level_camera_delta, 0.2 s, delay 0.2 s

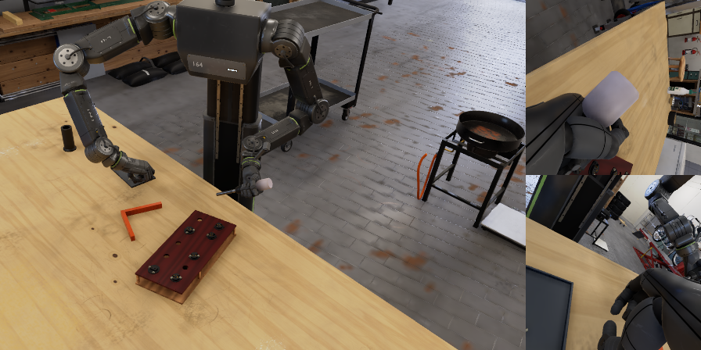R -327 992 1342, 18 98 9, 94 -20 28, 3, tips 14 28 91, 15 51 92, 5 37 62, -8 34 56, -18 32 50. L 24 883 1173, -36 -21 -91, -51 -77 38, 0, tips 29 -55 86, 17 -31 59, 5 -29 59, -8 -26 55, -18 -25 53. Base. Camera 1787, 4 57 82, 100 -8 0

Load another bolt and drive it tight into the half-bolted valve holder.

R456510538522481528501t500500500i500500500m500500500r500500500l500500500 L528536519514487515500t499496497i502491488m500491491r498491489l499492485 B500500500
